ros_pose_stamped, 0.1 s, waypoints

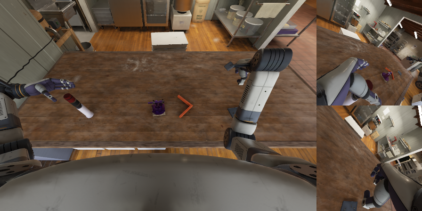R 530 -409 268, 4 -29 -96, 98 -16 9, 28, tips 16 17 106, 16 76 107, 6 44 74, -10 41 66, -21 39 60. L 462 482 242, -25 -91 -32, -97 24 7, 96, tips 15 12 123, 21 -105 124, 4 -106 125, -12 -107 121, -28 -103 103. Base. Head 0 58. Camera 119 0 656, 53 0 -85, 0 -100 0
right_pose: {position: {x: 0.5302, y: -0.4086, z: 0.2682}, orientation: {x: 0.757, y: 0.637, z: -0.077, w: 0.127}}
right_gripper: {position: 0.0277}
right_thumb: {thumb_x: 0.0161, thumb_y: 0.0173, thumb_z: 0.1064}
right_index: {index_x: 0.0163, index_y: 0.0763, index_z: 0.1072}
right_middle: {middle_x: 0.0065, middle_y: 0.0436, middle_z: 0.0745}
right_ring: {ring_x: -0.0098, ring_y: 0.0406, ring_z: 0.0664}
right_little: {little_x: -0.0211, little_y: 0.0393, little_z: 0.0596}
left_pose: {position: {x: 0.4624, y: 0.4816, z: 0.2418}, orientation: {x: 0.519, y: -0.626, z: 0.336, w: 0.476}}
left_gripper: {position: 0.0960}
left_thumb: {thumb_x: 0.0147, thumb_y: 0.0121, thumb_z: 0.1230}
left_index: {index_x: 0.0211, index_y: -0.1055, index_z: 0.1240}
left_middle: {middle_x: 0.0039, middle_y: -0.1062, middle_z: 0.1252}
left_ring: {ring_x: -0.0125, ring_y: -0.1067, ring_z: 0.1213}
left_little: {little_x: -0.0282, little_y: -0.1030, little_z: 0.1030}
base: {forward: 0.0000, left: 0.0000, turn_left: 0.000}
head: {pan: 0.002, tilt: 1.013}

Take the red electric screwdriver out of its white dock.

right_pose: {position: {x: 0.5307, y: -0.4088, z: 0.2685}, orientation: {x: 0.757, y: 0.636, z: -0.079, w: 0.128}}
right_gripper: {position: 0.0282}
right_thumb: {thumb_x: 0.0161, thumb_y: 0.0172, thumb_z: 0.1064}
right_index: {index_x: 0.0164, index_y: 0.0768, index_z: 0.1071}
right_middle: {middle_x: 0.0065, middle_y: 0.0437, middle_z: 0.0737}
right_ring: {ring_x: -0.0099, ring_y: 0.0407, ring_z: 0.0657}
right_little: {little_x: -0.0216, little_y: 0.0400, little_z: 0.0591}
left_pose: {position: {x: 0.4524, y: 0.4816, z: 0.2018}, orientation: {x: 0.461, y: -0.587, z: 0.399, w: 0.533}}
left_thumb: {thumb_x: 0.0147, thumb_y: 0.0123, thumb_z: 0.1232}
left_index: {index_x: 0.0213, index_y: -0.1053, index_z: 0.1247}
left_middle: {middle_x: 0.0037, middle_y: -0.1059, middle_z: 0.1248}
left_ring: {ring_x: -0.0127, ring_y: -0.1057, ring_z: 0.1212}
left_little: {little_x: -0.0281, little_y: -0.1036, little_z: 0.1029}
base: {forward: 0.0000, left: 0.0006, turn_left: 0.000}
head: {pan: 0.004, tilt: 1.013}
